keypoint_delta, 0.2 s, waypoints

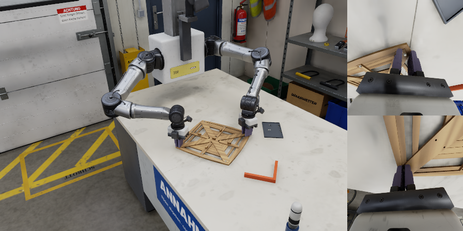R -26 871 1196, 1 100 -1, 90 -1 -44, 5. L 334 869 1263, 0 100 0, 40 0 -92, 17. Base. Camera 896, -3 51 86, 100 6 0

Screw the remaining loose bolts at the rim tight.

R503511504502500500494500504 L502500502500501501500501501 B500500500
